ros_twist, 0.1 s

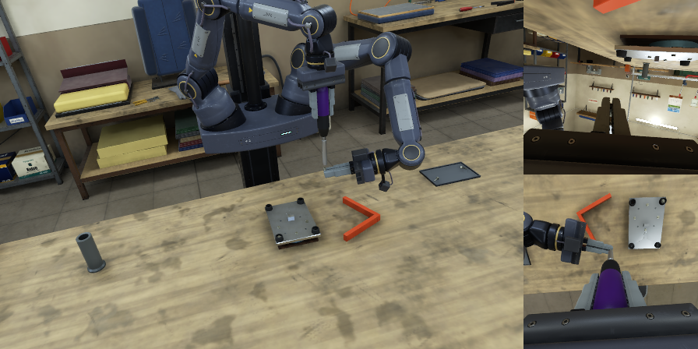R 491 85 302, 0 0 -100, 0 -100 0, 32. L 495 93 119, -34 -92 -18, 94 -34 -1, 3. Base. Camera 1398 -246 688, -85 14 -50, 23 97 -12

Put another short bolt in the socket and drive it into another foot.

right_twist: {linear: {x: -0.004, y: -0.007, z: -0.041}, angular: {x: 0.00, y: 0.00, z: 0.00}}
right_gripper: {position: 0.000}
left_twist: {linear: {x: 0.000, y: 0.000, z: 0.000}, angular: {x: 0.00, y: 0.00, z: 0.00}}
left_gripper: {position: 0.000}
cmd_vel: {linear: {x: 0.000, y: 0.000}, angular: {z: 0.00}}
